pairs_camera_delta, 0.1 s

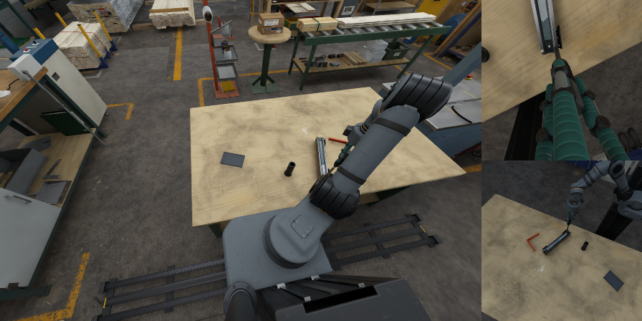R 513 -11 809, 1 55 84, 91 -36 22, 31. Base. Camera 885, 0 -56 -83

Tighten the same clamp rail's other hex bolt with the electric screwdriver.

position x=+0 y=-2 z=-3 rotation rx=-0.3 ry=-1.4 rz=-2.0 grip=-31
